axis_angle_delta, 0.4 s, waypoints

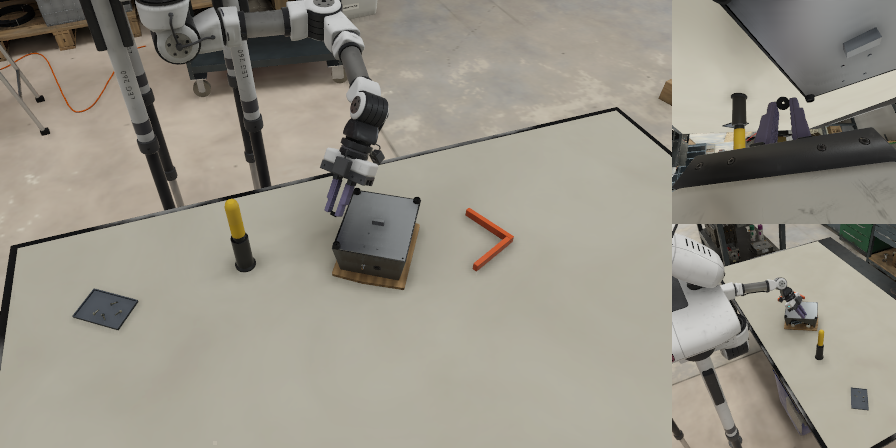R 705 243 130, 39 -49 -78, 78 63 -1, 17. Base. Camera 1526 21 954, -67 18 -72, 30 95 -4

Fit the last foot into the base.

position: 7.6 6.8 0.8; rotation: -0.58 -0.58 0.57 13.3; gripper: 0.0
base: 0.0 0.0 0.0
